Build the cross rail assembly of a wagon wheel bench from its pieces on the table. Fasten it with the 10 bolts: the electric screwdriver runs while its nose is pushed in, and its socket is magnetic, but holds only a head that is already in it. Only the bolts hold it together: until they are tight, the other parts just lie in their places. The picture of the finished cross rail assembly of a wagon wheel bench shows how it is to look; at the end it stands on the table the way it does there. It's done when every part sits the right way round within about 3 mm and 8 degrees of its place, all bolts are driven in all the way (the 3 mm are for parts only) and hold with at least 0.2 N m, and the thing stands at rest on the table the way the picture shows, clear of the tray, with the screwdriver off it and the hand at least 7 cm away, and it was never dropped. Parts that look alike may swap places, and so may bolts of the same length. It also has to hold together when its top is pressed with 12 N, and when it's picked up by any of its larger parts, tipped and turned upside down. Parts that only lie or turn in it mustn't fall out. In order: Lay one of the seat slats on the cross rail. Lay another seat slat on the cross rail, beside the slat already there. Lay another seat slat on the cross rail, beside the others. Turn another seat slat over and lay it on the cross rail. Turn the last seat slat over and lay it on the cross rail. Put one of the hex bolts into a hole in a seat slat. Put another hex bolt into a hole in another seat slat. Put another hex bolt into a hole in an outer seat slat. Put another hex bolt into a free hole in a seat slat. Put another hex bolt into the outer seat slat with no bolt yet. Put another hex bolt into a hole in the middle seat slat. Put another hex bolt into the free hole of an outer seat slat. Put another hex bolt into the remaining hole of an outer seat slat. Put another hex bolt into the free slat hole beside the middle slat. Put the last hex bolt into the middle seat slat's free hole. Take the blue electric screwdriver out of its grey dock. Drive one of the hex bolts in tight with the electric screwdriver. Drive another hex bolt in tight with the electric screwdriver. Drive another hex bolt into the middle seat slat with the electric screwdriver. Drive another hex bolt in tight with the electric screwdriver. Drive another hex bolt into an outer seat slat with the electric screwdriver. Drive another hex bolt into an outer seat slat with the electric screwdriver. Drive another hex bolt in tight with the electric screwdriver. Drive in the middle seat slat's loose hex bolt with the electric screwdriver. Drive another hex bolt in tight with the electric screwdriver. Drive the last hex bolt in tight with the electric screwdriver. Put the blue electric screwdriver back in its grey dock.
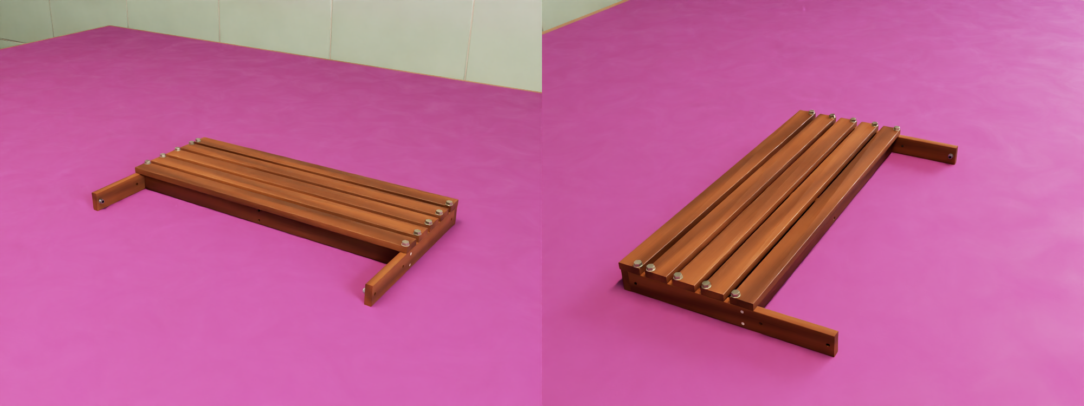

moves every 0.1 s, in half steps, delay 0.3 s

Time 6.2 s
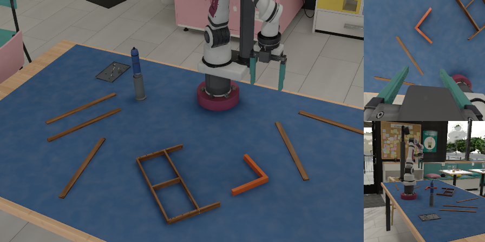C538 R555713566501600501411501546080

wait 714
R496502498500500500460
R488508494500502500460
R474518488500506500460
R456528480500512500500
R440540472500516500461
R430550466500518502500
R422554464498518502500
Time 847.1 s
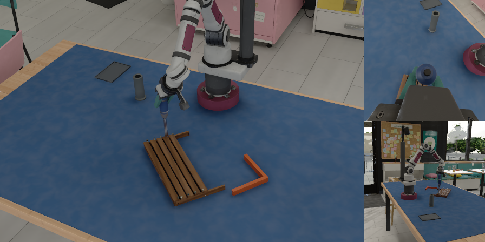C538 R467741587472582549587500549030

hold
hold
R500506502
hold
hold
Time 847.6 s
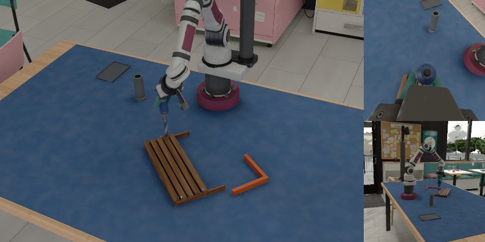C538 R467741587472582549587500549030

R500506500
hold
hold
R500506502
hold
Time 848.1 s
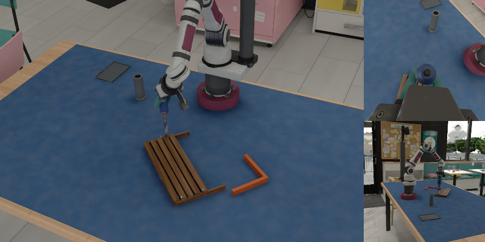C538 R467742587472582549587500549030

hold
R500506500
hold
hold
hold
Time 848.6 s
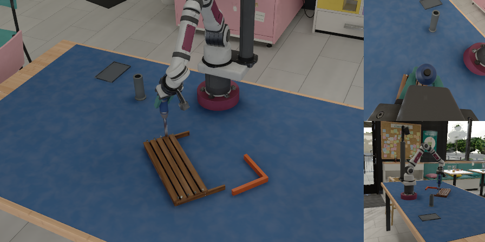C538 R467742587472582549587500549030

R500506502
hold
hold
hold
R500508500
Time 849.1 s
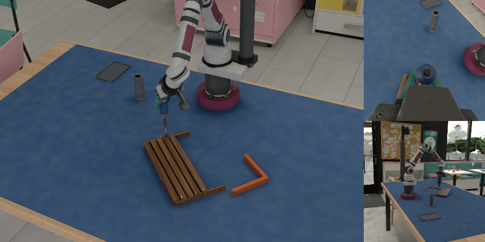C538 R467742587472582549587500550030

hold
R500506502
R500506502
hold
hold
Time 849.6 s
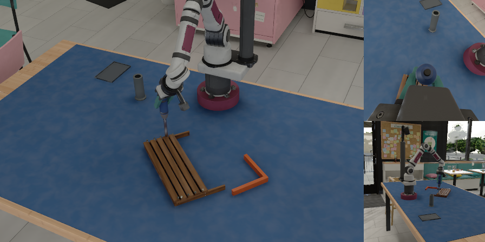C538 R467742587472582549587500549030

hold
hold
hold
hold
hold
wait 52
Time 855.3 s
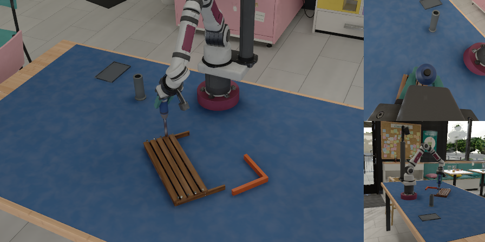C538 R467742587472582549587500549030

hold
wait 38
R500500500
R502494500
R514494496502500510500
R534498492504500526500
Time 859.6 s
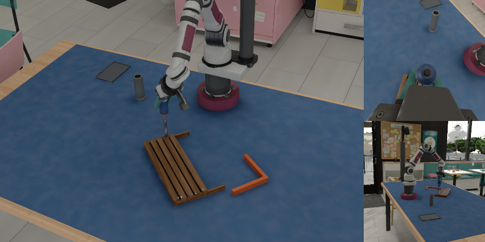C538 R467742587472582549587500549030

R544500488506500534500
R548502488508502534500
R548506488508502534500
R546510488506500534500
R538508490504500530500
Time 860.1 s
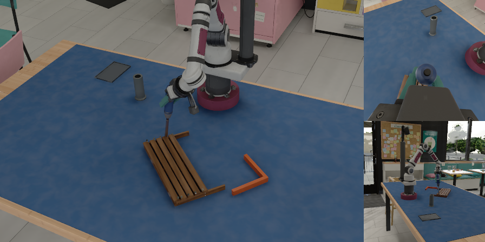C538 R474741585455572553585516550030

R528504492504500520500
R516496496502500510500
R506486500
R494482502500498498500
R486486502500496494500
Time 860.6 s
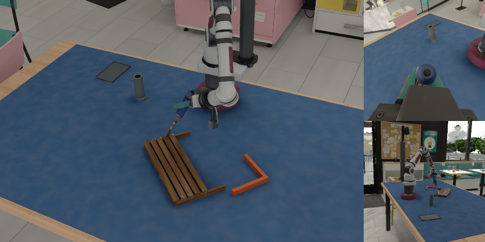C538 R484742583438554556578536551030

R476488504500492486500
R464488504500486478500
R454488506498482472500
R450490504498480470500
R446490504498480468500
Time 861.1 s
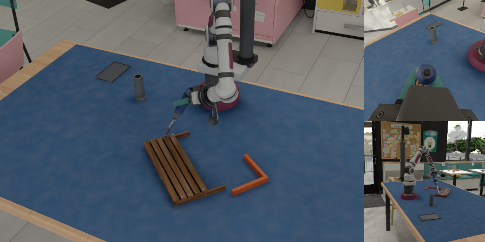C538 R480739584440560553578530555030

R446492502498480468500
R448496502498482472500
R454498500500482476500
R466498498500486482500
R478498498498490488500
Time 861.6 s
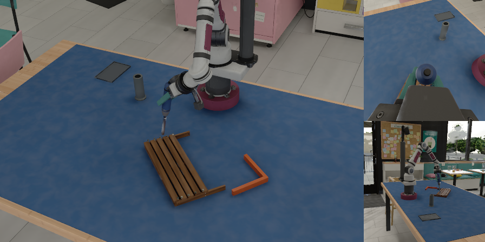C538 R467737585452577542573509567030

R488498498498496494500
hold
hold
hold
hold
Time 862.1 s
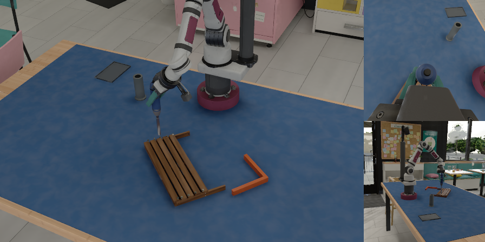C538 R460737584458583538568500574030

hold
hold
hold
hold
hold
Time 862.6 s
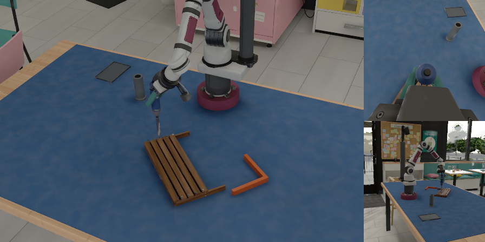C538 R460737584458583538568501574030

hold
hold
hold
hold
hold
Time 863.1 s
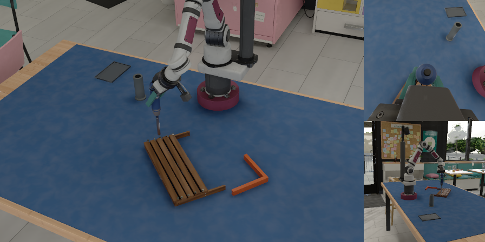C538 R460737584458583538568501574030

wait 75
R500500500500502500500
R502500502500514500500
R506498504500528500500
R506498504500534500500
R506498504500536500500
R506500504500534500500
R506500502500534500500
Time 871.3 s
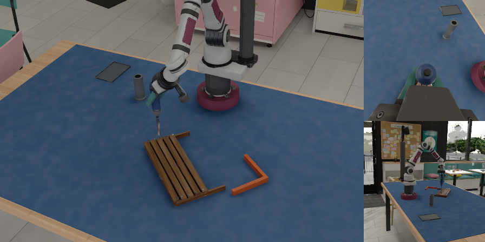C538 R461737585465583544579500561030

R506500502500534500500
R506500502500532500500
R504498500500518500500
R500498500
hold
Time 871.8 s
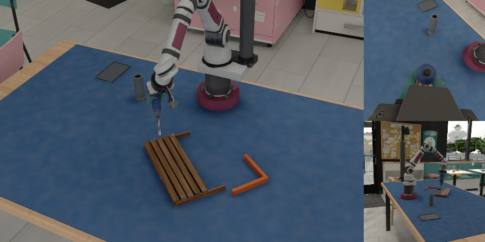C538 R462737586481583553594500534030

hold
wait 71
R500502496
R502506492
R502506494
hold
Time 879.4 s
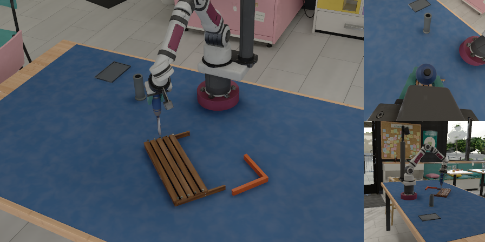C538 R462737586482583553595500531030

R500502500
R500502500
R500504500
R500504500
R500504498
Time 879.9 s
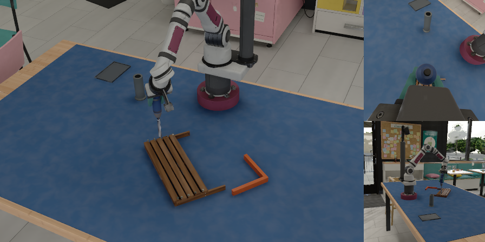C538 R463739585482583553595500531030

hold
R500500500
R500500504
hold
hold
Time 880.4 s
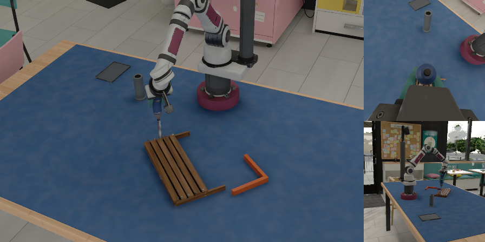C538 R463740585482582554595500531030

hold
hold
hold
hold
hold
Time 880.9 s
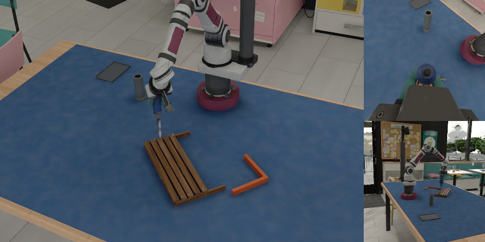C538 R463740585482583553595500531030

hold
hold
hold
hold
hold
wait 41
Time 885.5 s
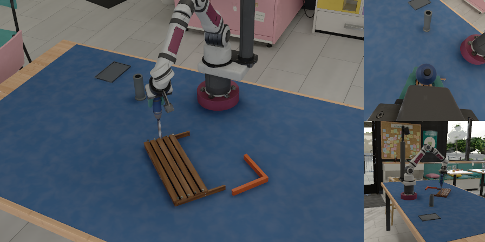C538 R463740585482583553595500531030

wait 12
R500500502
hold
hold
R500500502
hold
hold
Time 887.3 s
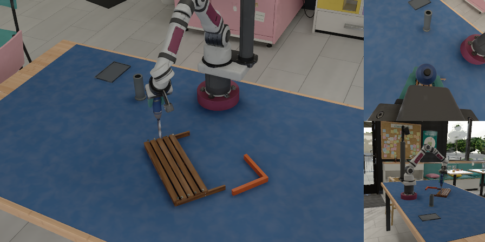C538 R463740585482583553595500531030

hold
hold
hold
hold
hold
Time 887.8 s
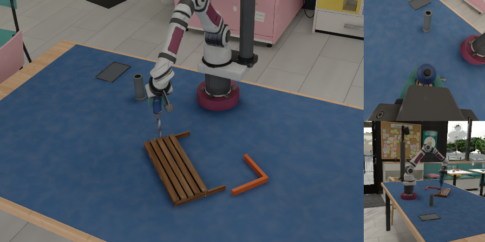C538 R463740585482583553595500531030

hold
hold
hold
hold
hold
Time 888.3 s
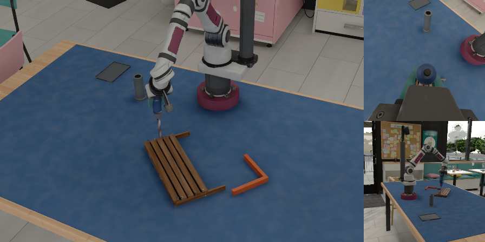C538 R463740585482583553595500531030

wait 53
R500502500
R500504500
R500506500
hold
R500504502
R500506502
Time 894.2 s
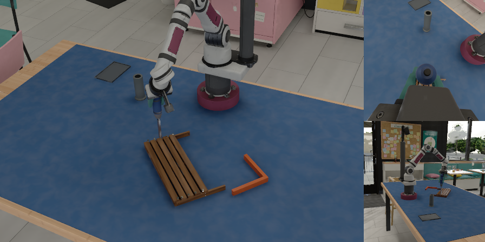C538 R463740585482583553595500531030

hold
hold
hold
R500506500
hold
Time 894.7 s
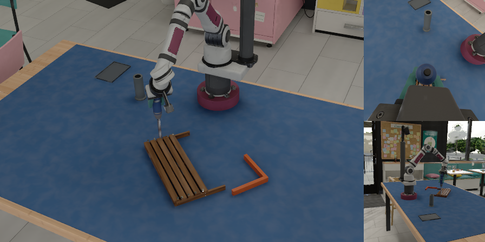C538 R463740585482583553595500531030

R500506502
R500506502
hold
hold
hold
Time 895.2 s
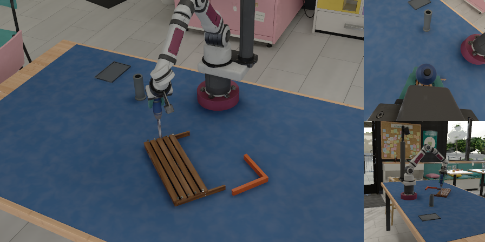C538 R463741585482583553595500531030

R500506502
hold
R500506500
hold
R500506502
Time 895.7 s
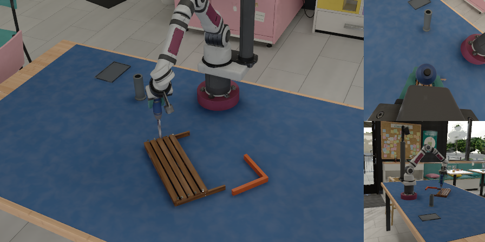C538 R463741585482583553595500531030

R500506502
hold
hold
hold
R500506502
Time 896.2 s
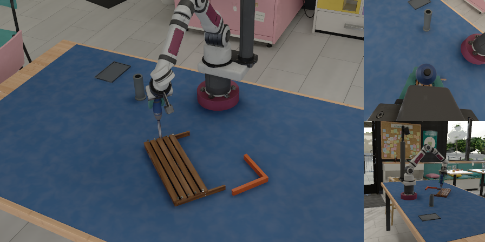C538 R463741585482583553595500531030

hold
hold
R500506500
hold
R500506502
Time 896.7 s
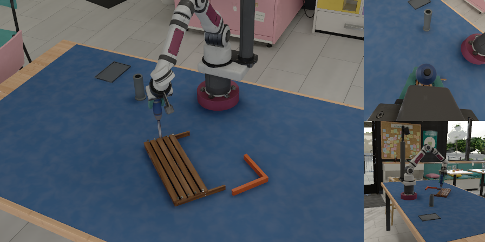C538 R463741585482583553595500531030

hold
hold
hold
hold
R500506502
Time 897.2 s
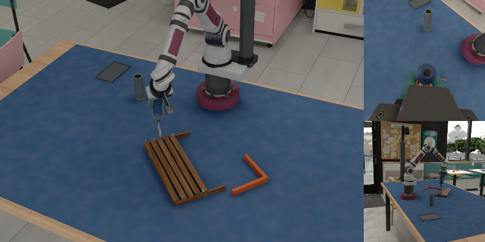C538 R463741585482583553595500531030

hold
hold
hold
R500506500
hold
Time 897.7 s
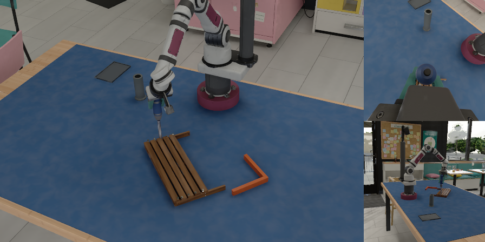C538 R463742585482583553595500531030

hold
R500506502
hold
hold
hold
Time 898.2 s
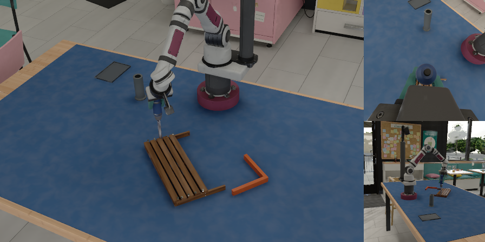C538 R463742585482583553595500531030

hold
hold
hold
R500506502
R500506502
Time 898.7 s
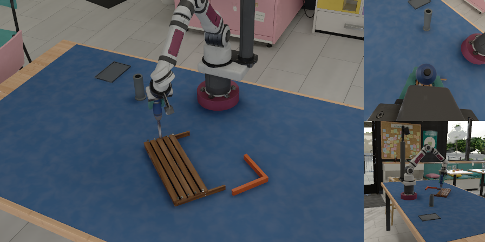C538 R463742585482583553595500532030

hold
hold
hold
hold
hold
hold
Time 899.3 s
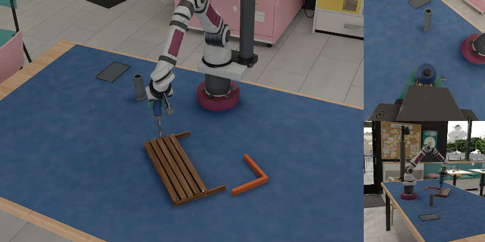C538 R463742585482583553595500531030

hold
hold
hold
hold
hold
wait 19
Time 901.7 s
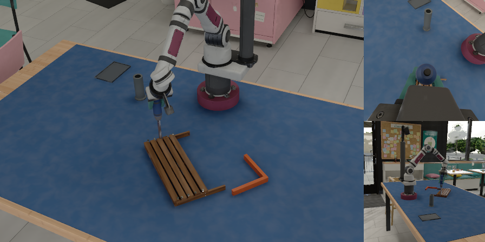C538 R463742585482583553595500531030

hold
hold
hold
hold
hold
hold
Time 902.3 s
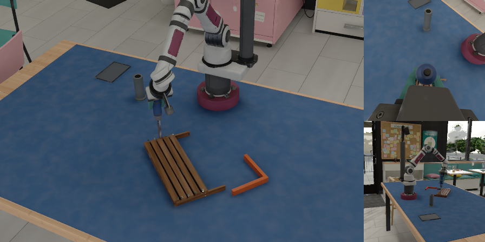C538 R463742585482583553595500531030

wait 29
R500502502
R500496500
R506492496504500506500
R522494488510500518500
R536498480516500530500
R542500476518500532500
R544504476516502532500
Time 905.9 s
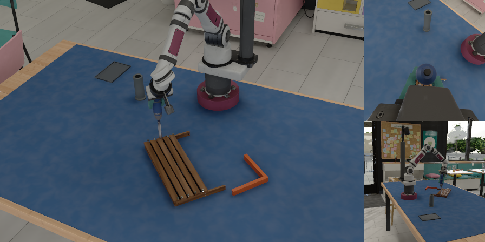C538 R464741585479581555595503531030

R544508476514502532500
R538508478514500530500
R528506482510500522500
R518500488506498514500
R508488496
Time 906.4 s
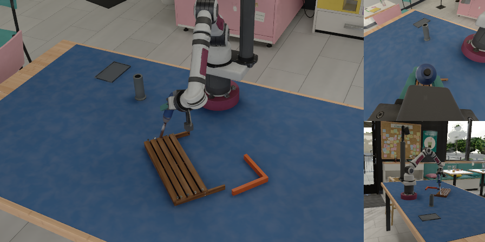C538 R475742579457560568590527533030

R500482502
R490484504500496494500
R480488506498490488500
R470490510494486482500
R462490514492482476500
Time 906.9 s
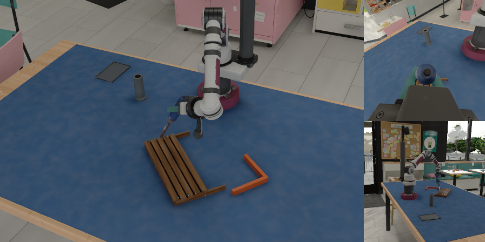C538 R477740578452554569587532536030

R454488514492478472500
R452490512492476470500
R450492512492476470500
R450494510492478472500
R454496508492480476500
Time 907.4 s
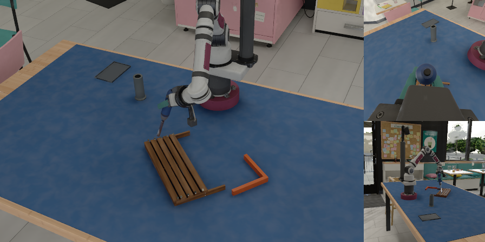C538 R467737581455569556585515550030

R462498506494482480500
R474498504496488486500
R484498502498492492500
hold
hold
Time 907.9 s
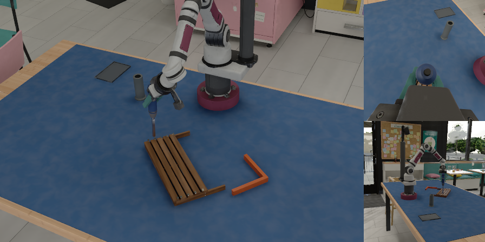C538 R456737582462581545578501563030

hold
hold
hold
hold
hold
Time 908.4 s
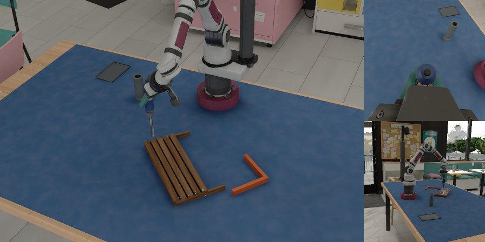C538 R455737583463582544577500564030

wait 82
R500500498500498500500
R500500498500488500500
R502498498500478500500
R502498498500474500500
R502500498500476498500
R502500498500486498500
hold
hold
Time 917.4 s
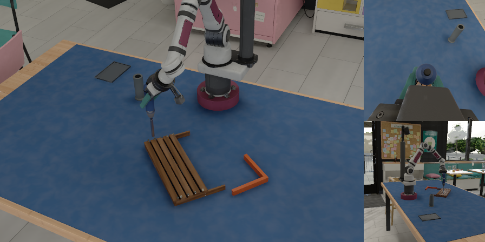C538 R455737582456582538566500576030

R500498500500500500500
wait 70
R502500498
R504502496
R506504496
R504504498
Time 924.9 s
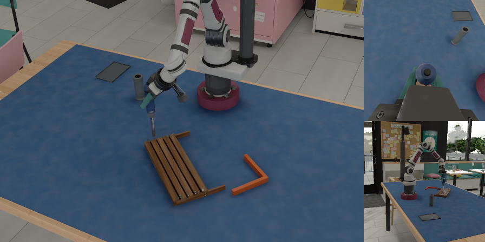C538 R455737582455582536562500578030

hold
R500502500
R500504500
R500504500
R500504500
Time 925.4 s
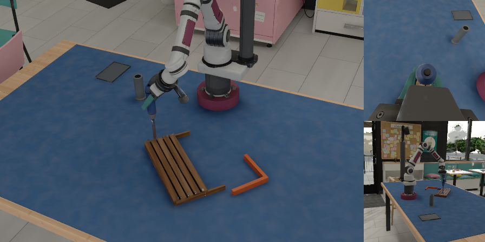C538 R456739581455582536563500578030

hold
R500502500
R496500500
R496500500
hold
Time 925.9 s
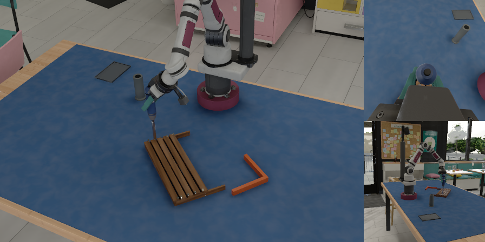C538 R456739581455582536562500578030

hold
hold
hold
hold
hold
